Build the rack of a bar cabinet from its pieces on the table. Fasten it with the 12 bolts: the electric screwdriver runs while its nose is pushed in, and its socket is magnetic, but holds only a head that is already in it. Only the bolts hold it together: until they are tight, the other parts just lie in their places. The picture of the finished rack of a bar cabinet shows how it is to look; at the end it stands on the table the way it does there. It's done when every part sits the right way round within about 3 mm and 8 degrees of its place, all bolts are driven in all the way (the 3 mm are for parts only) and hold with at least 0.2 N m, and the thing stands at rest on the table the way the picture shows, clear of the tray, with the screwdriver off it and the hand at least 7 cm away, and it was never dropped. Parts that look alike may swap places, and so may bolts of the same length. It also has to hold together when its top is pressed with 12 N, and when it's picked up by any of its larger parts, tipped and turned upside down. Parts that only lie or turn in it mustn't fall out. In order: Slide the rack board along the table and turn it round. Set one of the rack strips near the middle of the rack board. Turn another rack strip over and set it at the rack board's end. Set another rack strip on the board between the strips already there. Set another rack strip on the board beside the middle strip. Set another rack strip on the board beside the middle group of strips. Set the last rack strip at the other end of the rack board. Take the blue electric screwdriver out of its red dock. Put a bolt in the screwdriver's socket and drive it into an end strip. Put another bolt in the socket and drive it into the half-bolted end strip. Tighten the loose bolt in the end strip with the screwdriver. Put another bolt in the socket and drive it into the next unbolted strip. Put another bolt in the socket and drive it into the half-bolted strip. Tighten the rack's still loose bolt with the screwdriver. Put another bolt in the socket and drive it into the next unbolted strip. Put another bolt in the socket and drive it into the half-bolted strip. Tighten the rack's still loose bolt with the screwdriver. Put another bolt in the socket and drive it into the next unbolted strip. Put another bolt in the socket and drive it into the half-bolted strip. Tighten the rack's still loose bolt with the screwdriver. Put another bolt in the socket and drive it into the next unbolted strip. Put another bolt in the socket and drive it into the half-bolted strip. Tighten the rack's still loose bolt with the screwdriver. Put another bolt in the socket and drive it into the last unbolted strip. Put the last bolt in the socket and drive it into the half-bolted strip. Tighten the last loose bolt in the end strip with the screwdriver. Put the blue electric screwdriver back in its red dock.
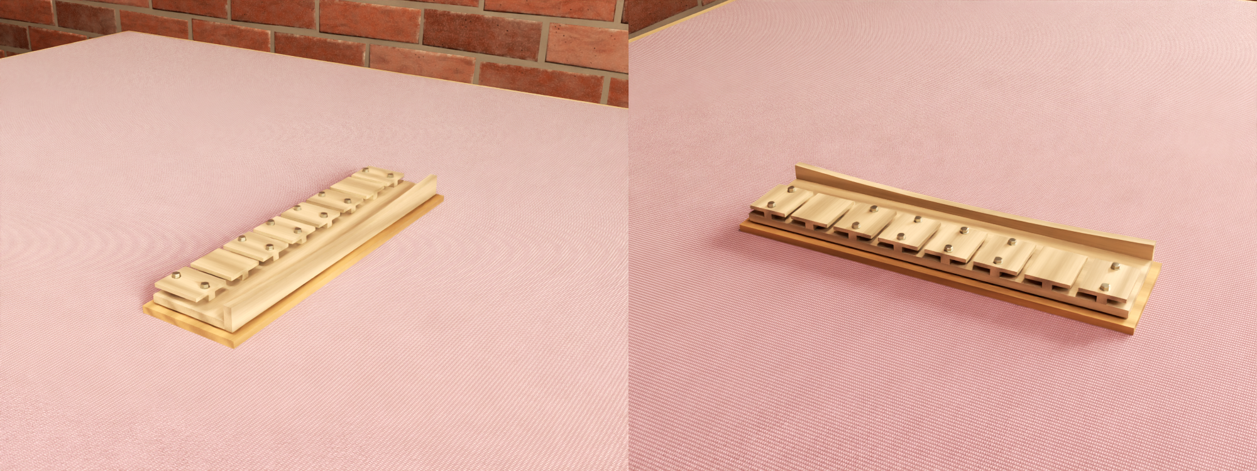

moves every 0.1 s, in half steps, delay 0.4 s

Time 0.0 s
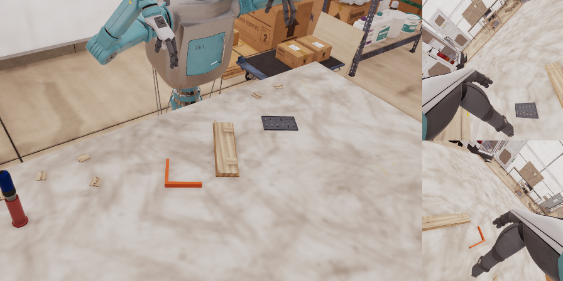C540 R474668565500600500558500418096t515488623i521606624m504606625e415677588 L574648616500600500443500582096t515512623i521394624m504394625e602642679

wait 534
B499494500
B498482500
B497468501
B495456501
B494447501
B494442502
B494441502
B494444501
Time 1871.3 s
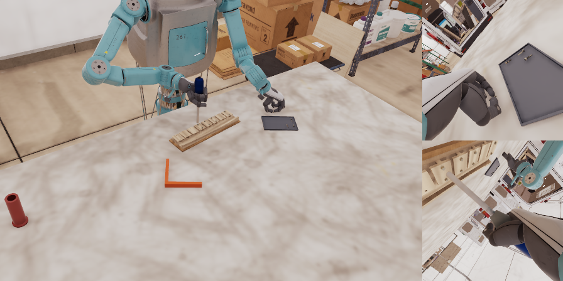C540 R508720572526502404596500526000t537563603i519534573m506533572e407698585 L589765625500600500404500473000t518464606i519444607m507456570e555731689

Rm500511485 L501478498508530502500m500500502
L501482498511544504500m500500502
L500486496514556503500m500500502
L500488496516568504500
L500490496519574503500
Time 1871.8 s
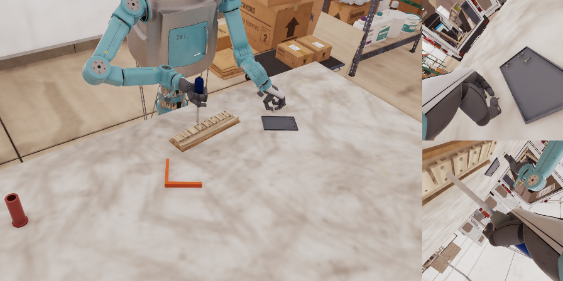C540 R508720572526502404596500526000t537563603i519534573m505533572e407698585 L589761625499600502402500481000t518464606i518442607m507456571e556730690

Ri502512483 L502492497521574503500
L499494497520574502500e546480523
L497492496520574502500t500501500
Rm501511485 L497492498520574502500
L499492497521574500500
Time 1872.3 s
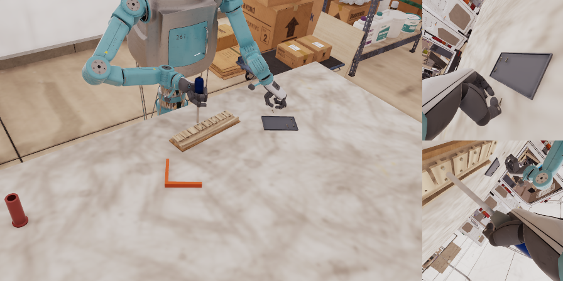C540 R508720572526502404596500526000t537563603i519534573m505533572e407698585 L589758624502598517408495538000t518464606i518442607m507457574e565729695

L499492497518574501500
L497492496520574502500
L498492499519574503500
Rm500511485 L500492500518574505500
L500490500517574510500
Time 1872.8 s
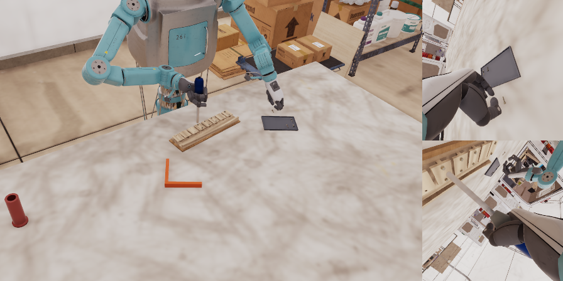C540 R507720572526502404596500526000t537563603i519534573m506533572e407698585 L590756624519594529452483586000t518464606i518442607m507456574e576723701

L503490499516574513500
Ri503512483 L503490499514574517500
L504492500512572523500
L504496500508570527500
L505500498502568533500
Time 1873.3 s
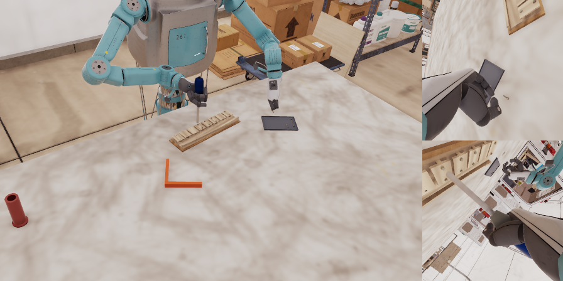C540 R508720572526502404596500526000t537563603i519534573m506533572e407698585 L590753623533591526518467593000t518464606i518442607m507456574e584715702

L505502498498566536500
L506504497495562538500
L506504497492550535500
L506504497491538529500
L505504498492526518500
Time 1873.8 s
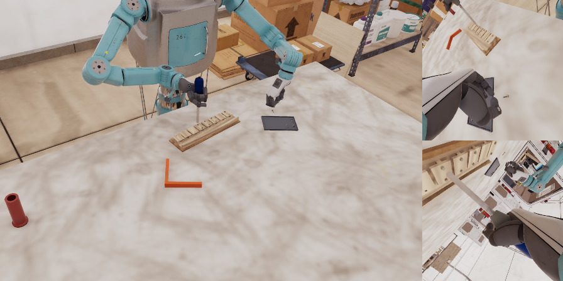C540 R508720572526502404596500526000t537563603i520534573m506533572e407698585 L591752622523596512576474559000t518464606i518442607m507456574e589708698

Ri502512483 L503502499495514509500
hold
hold
L500500500500500500500
hold
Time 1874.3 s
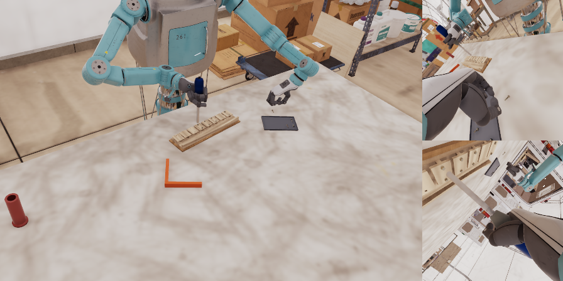C540 R508720572526502404596500526000t537563603i520534573m506533572e407698585 L592754621500600500596499527000t518465606i518442607m507456574e588704688

hold
Rm499511485
hold
hold
Rm500511485
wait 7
L499502502
L499506502
L498512503
Rm501511485 L494522506500498500500
L493530508500496500500
L493532508
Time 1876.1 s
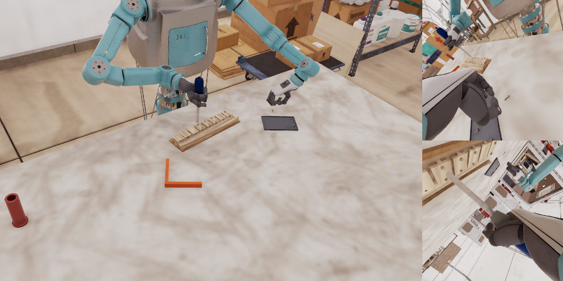C540 R508720572526502404596500526000t537563603i519534573m505533572e407698585 L592754621500600500596500526000t518464606i518442607m507456574e588704688

L494532506500498500500
L494526503500498500500
Rm500511485 L497520501
L500514500
L500508500
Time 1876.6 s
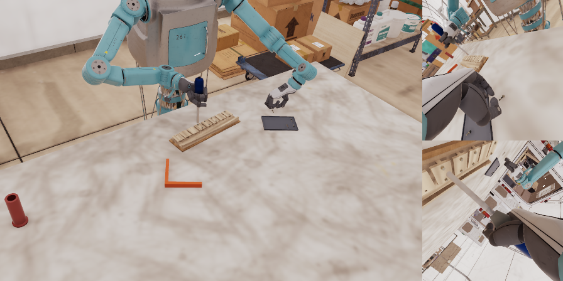C540 R508720572526502404596500526000t537563603i519534573m506533572e407698585 L590760623500600500596500528000t518465606i518442607m507456574e587707690

L500506500
hold
hold
Li500500501
hold
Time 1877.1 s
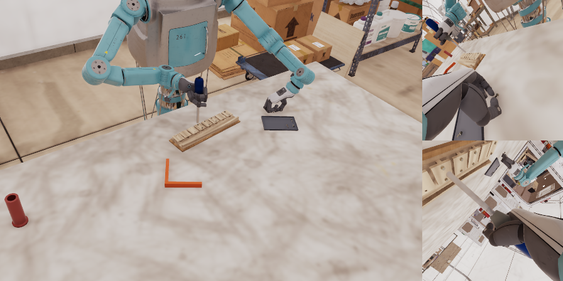C540 R508720572526502404596500526000t537563603i519534573m506533572e407698585 L590765623500600500596500529000t518464606i518442607m507456574e586709690

hold
L502502501
hold
L500502500
hold
Rm499511485 L500504500
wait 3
Li499499501
hold
hold
Rm500511485 Lt500499501i500501501
Lt500496500i500505500
Lt500496500
Li501505500
Rm501511486 Lt500497500i501504500
Lt500497500
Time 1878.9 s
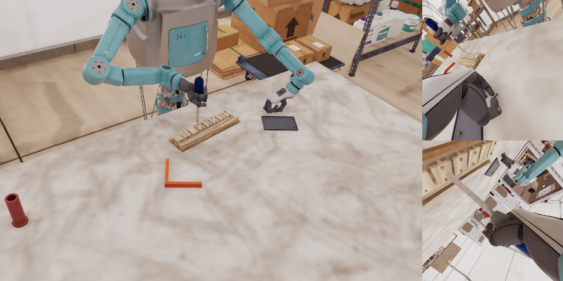C540 R507720572526502404596500526000t537563603i519534573m505533572e407698585 L590765623500600500596500529000t518465606i518442608m507456574e585709689

Lt500501500i499500500
Rm500511485 Lt500499498i500502498m500500499
Lt500498498i500503498m500500497
hold
Lm500500497
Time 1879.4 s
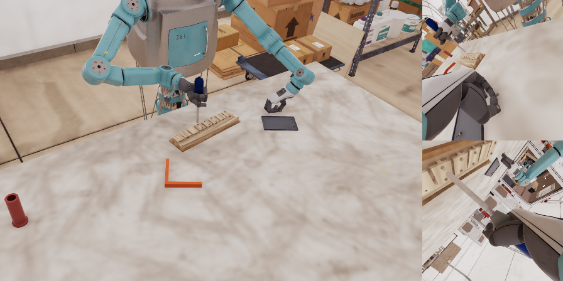C540 R507720572526502404596500526000t537563603i519534573m506533572e407698585 L590765623500600500596500529000t518460607i519447608m507456574e585709689

Lm500500497
Lm500500497
Lm500500497
Ri502512482 Li500502500m500500497
L501498503t500498499m500500499
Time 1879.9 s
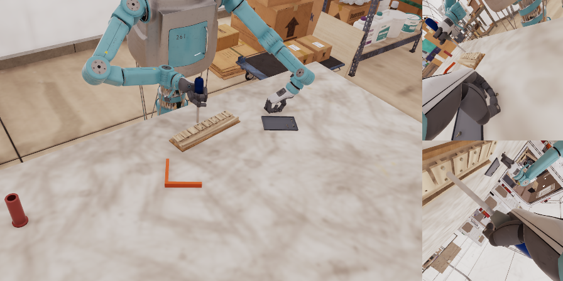C540 R507720572526502404596500526000t537563603i519534573m506533572e407698585 L590765623500600500596500529000t518461606i519447607m507456571e585709689

L502494501i500501500
L500488500t500499499m500500501
L500484500m500500502
L500484500
L500488500
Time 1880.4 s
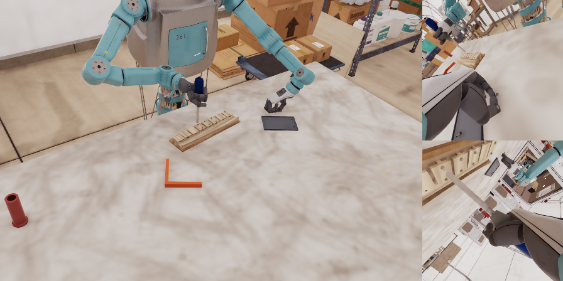C540 R507720572526502404596500526000t537563603i519534573m506533572e407698585 L590765623500600500596500529000t518461606i519448608m507456566e586709690

Lm499500501
hold
hold
Lm500500501
hold
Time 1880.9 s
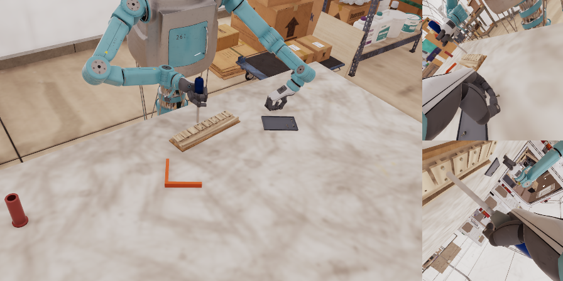C540 R508720572526502404596500526000t537563603i519534573m506533572e407698585 L590762623500600500596500529000t517461606i519448608m507456568e586708690

Lt500499500
hold
Rm499511485
hold
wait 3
Rm500511485
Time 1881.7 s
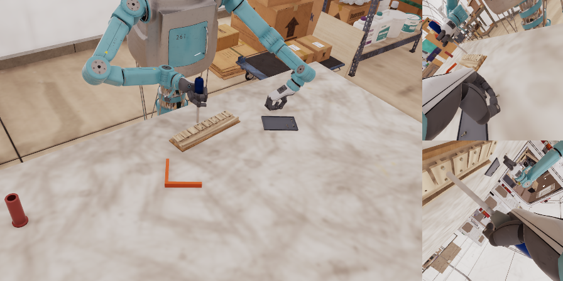C540 R508720572526502404596500526000t537563603i519534573m505533572e407698585 L590762623500600500596500529000t517461606i519447608m506457569e586708690

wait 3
R501494503m501511485 L498496499500496504500
R504486505 L497490498500490509500
R510472510 L494480499499482518500
R518456517 L490468497500472530500
R523440520m500511484 L489460496501462539500
R528428520e541486479 L486456497503454548500
R531426522 L485454498505452553500
R536428527i502512483 L486454497506454558500
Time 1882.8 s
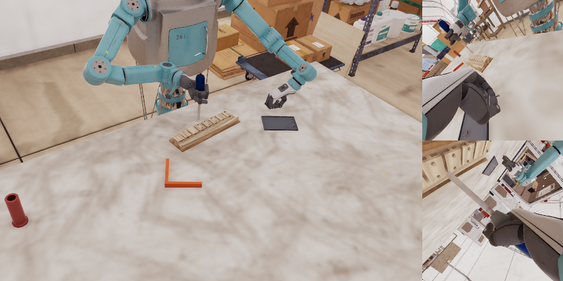C540 R509716574526502404596500526000t537563603i519534573m506533572e408698585 L588758623490599499592510538000t517461606i519447608m506457569e586708691

R543436530 L486456497510454560500
R551448535501498498500e581494490 L484460496512456561500
R558460539 L484462496512458561500
R564466545500496500500 L481464497512460561500
R568470547502496501500e596498508 L480470498513462562500e467538551
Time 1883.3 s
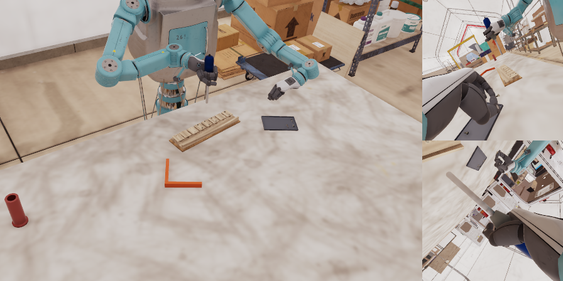C540 R517698580526502404596500526000t537563603i519534573m506533572e420695580 L583746621448585491556543571000t518460606i519447608m506457569e585713698

R568470547503496499500 L478474499512464564500
R567472549503496499500 L472480496512466566500
R564474549500496500500 L464490494513466567500
R564472549500494500500m500511485e579486526 L460500494513468567500
R565470548 L455506495511468568500
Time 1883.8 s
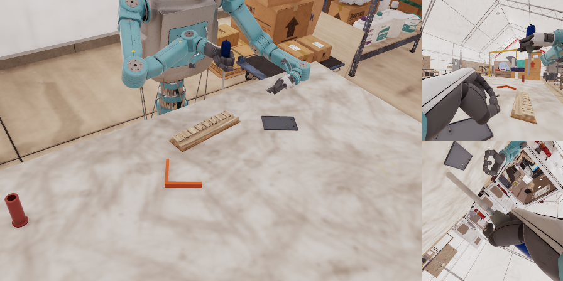C540 R534689591529502404596499529000t537563603i519534573m506533572e444695580 L577735620416547473498548588000t517460606i519447608m506457569e578722709

R562472546503496499500 L456510494509470562500
R555476542503496499500 L460510494507474554500
R542482532502496501500 L468508496505480541500
R530488521500496500500 L477504496502488529500
R517492511e515488506 L486502497502494517500
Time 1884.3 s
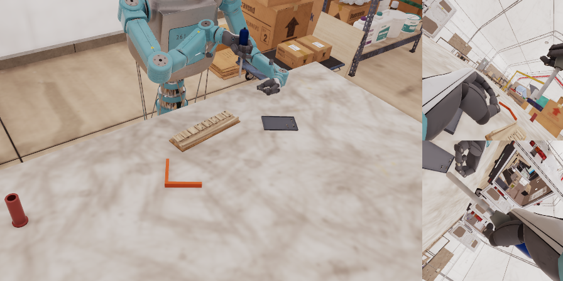C540 R551681604532502405595499532000t537563603i519534573m506533572e466693587 L567732617414498449449521584000t518460606i519448608m506457569e561734721

hold
Ri503512483
hold
Li500502499
hold
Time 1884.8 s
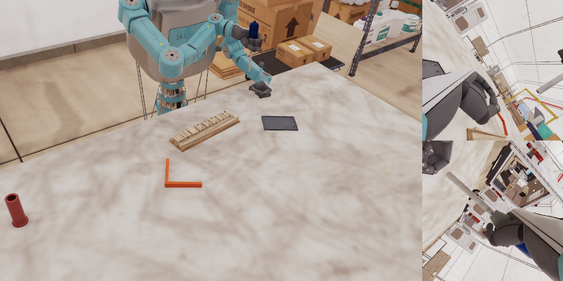C540 R560678610534501406594499534000t537563603i519534573m506533572e477690593 L561732615426476437435501576000t518460606i519448608m506457569e546738725

R500500500502500501500
hold
hold
hold
hold
Ri502512483
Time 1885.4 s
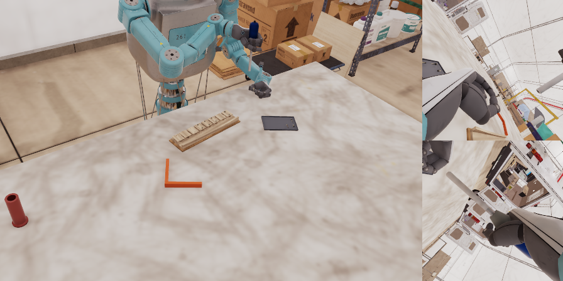C540 R560678610534502406594499534000t537563603i520534573m506533572e477690593 L561732616426476438435502576000t517460606i519448608m506457569e545738725

hold
hold
hold
hold
hold
hold
hold
Rm499511485
hold
hold
Rm500511485
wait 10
Rm501511485
hold
hold
hold
hold
hold
hold
Rm500511485
hold
hold
hold
hold
hold
hold
hold
hold
hold
Rm499511485
hold
hold
hold
hold
hold
Rm500511486
hold
hold
R503500499502498501500
R504504497502496501500 L500500500500502500500
R508512493502492501500 L500500500500506500500
R515518490502488501500m501511485 L500500500500510500500
R520524484502486501500 L500500500500514500500
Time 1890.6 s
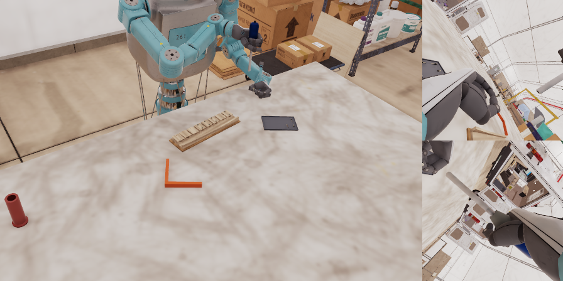C540 R560678610535502406594499535000t537563603i519534573m505533572e477690593 L561732616426476438435502576000t517460606i519448608m506457569e545738725

R521530482500482500500 L501498498500518500500
R521530482500482500500 L501500498500518500500
R518528485503484499500 L501500498500514500500
R513524489503488499500 L500500500500512500500
R509520491m500511485 L500500500500508500500
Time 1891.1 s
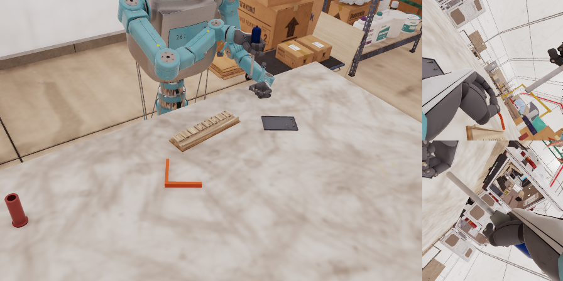C540 R564683608543502410590499543000t537563603i519534573m506533572e473691591 L561732616421476444442502582000t517460606i519448607m506457569e549738724

R506514497502496501500 L501500498500504500500
R503512499
R499508502
R499506502
R500502500
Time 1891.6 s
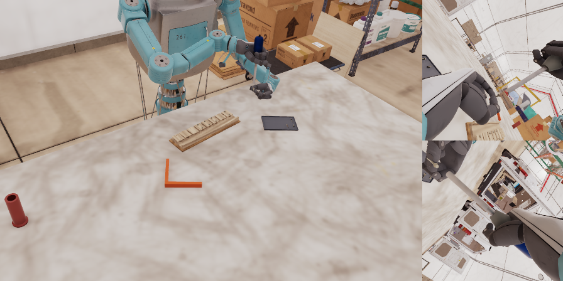C540 R568689605552502415585498552000t537563603i519534573m506533572e467694588 L561732616415476453451502587000t517460606i519448607m506457569e554736721

hold
hold
hold
Rm499511485
hold
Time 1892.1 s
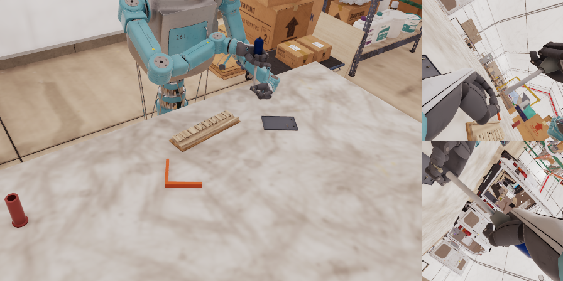C540 R569691605553502415585499553000t537563603i519534573m506533572e467695589 L561732616415476453452502588000t517460606i519448607m506457569e554736720

hold
Rm500511485
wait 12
Rm501511485
hold
hold
hold
Rm500511485
Lt501500500
hold
hold
hold
Lt500499500i500501500
hold
hold
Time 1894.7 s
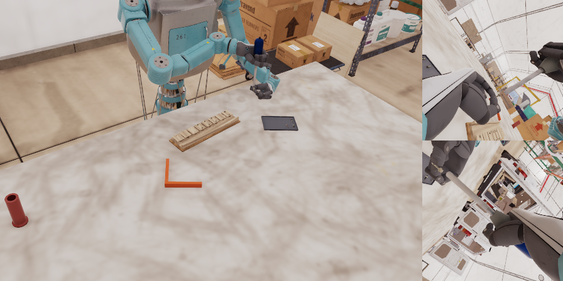C540 R569691605553502415585499553000t537563603i519534573m506533572e467695589 L561732616415476453452502588000t518461606i519448607m506457569e554736720

Li500501499
hold
Rm499511485
hold
hold
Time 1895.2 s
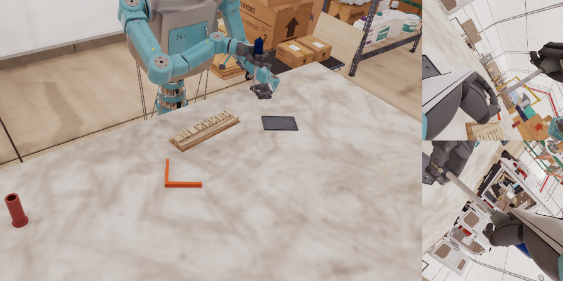C540 R569691605553502415585499553000t537563603i519534573m506533572e467695589 L561732616415476453452502588000t518461606i519448608m506457569e554736720

hold
hold
hold
hold
Rm500511485
hold
hold
hold
hold
Rm501511484
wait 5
Rm500511485
Lt499499499
hold
hold
Lt500499500
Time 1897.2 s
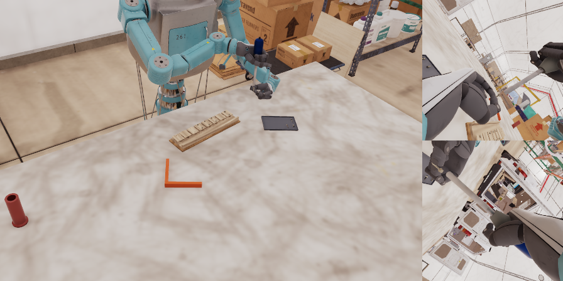C540 R569691605553502415585499553000t537563603i519534573m506533572e467695589 L561732616415476453452502588000t518460606i519448608m506457569e554736720

hold
hold
hold
hold
Rm499511485
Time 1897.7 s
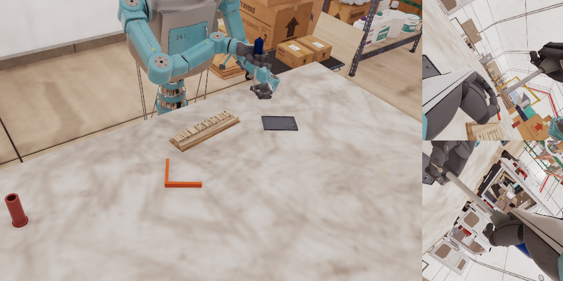C540 R569691605553502415585499553000t537563603i519534573m506533572e467695589 L561732616415476453452502588000t517460606i519448608m506457569e554736720

hold
Ri503512483
hold
Rm500511485
hold
L499498502
L498496503500504500500
L499496506
L500494504500504500500
L499492502
L498492499
L500494500
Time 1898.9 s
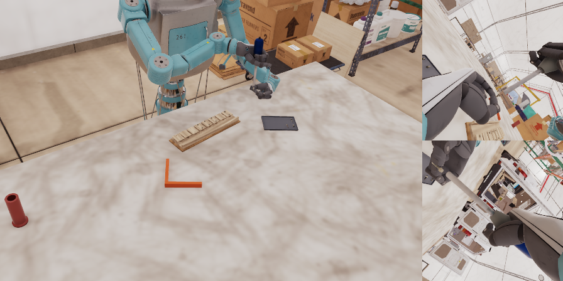C540 R569691605553502415585499553000t537563603i520534573m505533572e467695589 L561732616414476454453502588000t518460606i519448608m506457570e555736721

hold
L499498502
Ri502512483 L499498502
Rm501511485 L500496500
L500496500
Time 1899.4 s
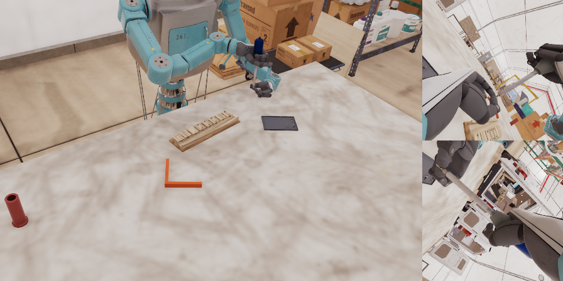C540 R569691605553502415585499553000t537563603i520534573m505533572e467695589 L561730617414476456454502589000t518460606i519448608m506457570e556736721

L500496500
Rm500511485
L500498500
L500498500
hold
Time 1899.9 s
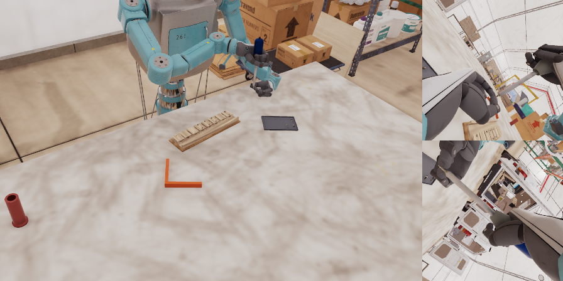C540 R569691605553502415585499553000t537563603i519534573m506533572e467695589 L561729617414476456454502589000t518460606i519448608m506457570e556736721

hold
L500504500
L500508500
L500510500
L497512501
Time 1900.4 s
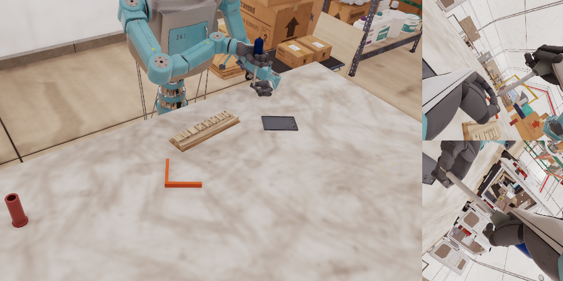C540 R569691605553502415585499553000t537563603i519534573m506533572e467695589 L561729617414476456454502589000t518460606i519448608m506457570e556736721

L498512499
L502508497t500499499
L504504493i500501500
hold
Rm499511485 L501502498
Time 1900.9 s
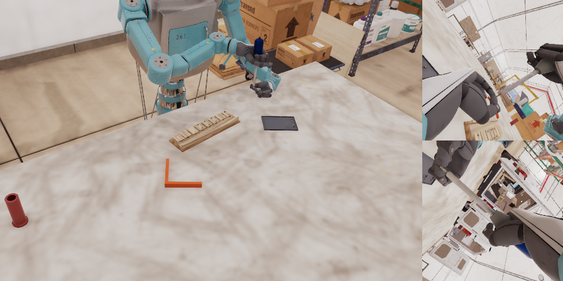C540 R569691605553502415585498553000t537563603i519534573m506533572e467695589 L561731617414476456454502589000t518460606i519448607m506457570e555736721

hold
hold
hold
hold
hold
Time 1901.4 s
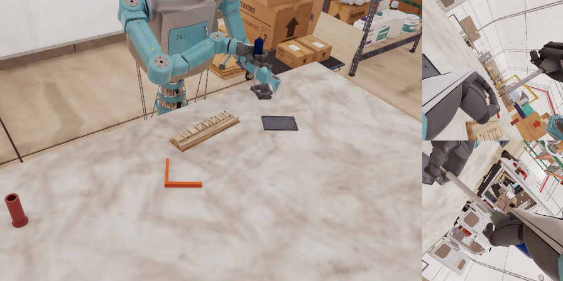C540 R569691605553502415585499553000t537563603i519534573m505533572e467695589 L561732616414476456454502589000t518460606i519448607m506457570e555736719

hold
Rm500511486
hold
hold
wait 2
Rm501511485
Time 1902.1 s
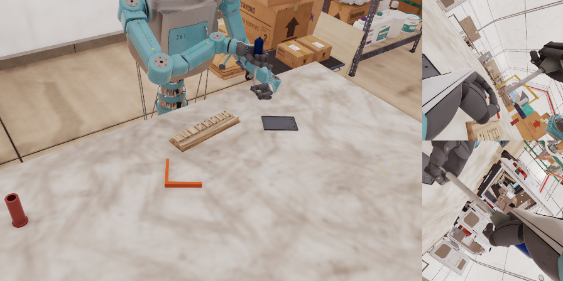C540 R569691605553502415585499553000t537563603i519534573m505533572e467695589 L561732616414476456454502589000t518460606i519448607m506457570e555736719

hold
hold
hold
Rm500511485
hold
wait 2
